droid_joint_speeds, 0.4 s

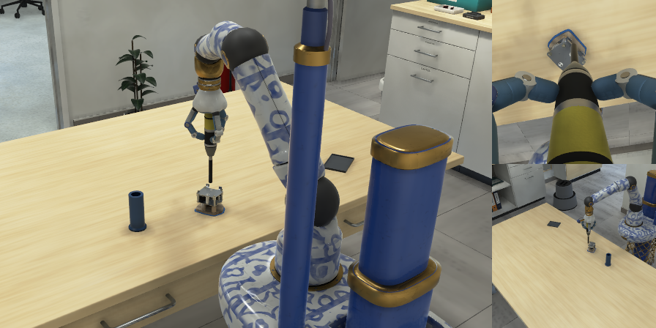R joints -20 29 -40 88 18 70 109, 537 -75 204, -2 -2 -100, -67 -74 2, 29, tips 0 -23 132, 23 12 132, -16 9 132. Torso joints 456. Base. Camera -744 821 884, 70 -56 -43, -61 -79 3

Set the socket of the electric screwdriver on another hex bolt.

[-0.01, 0.01, 0.00, -0.01, 0.00, 0.01, 0.02, 0.90, 0.000, 0.000, 0.000, 0.000, 0.000, 0.000, 0.000, 0.000, 0.000, 0.000, 0.000, 0.000, 0.000]
